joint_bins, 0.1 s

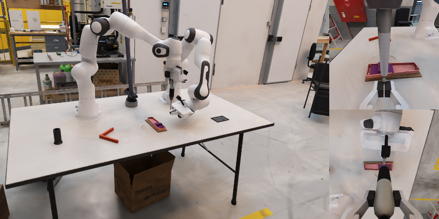R joints 52 12 -2 107 1 61 -41, 455 105 304, 0 0 -100, 100 0 0, 30. L joints -20 31 29 138 83 63 15, 456 116 95, -8 -97 -23, -100 8 0, 2. Camera 1811 -701 746, -81 45 -37, 47 88 5

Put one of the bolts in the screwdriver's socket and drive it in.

128 129 128 128 128 127 128 65 128 128 128 128 128 128 128 0
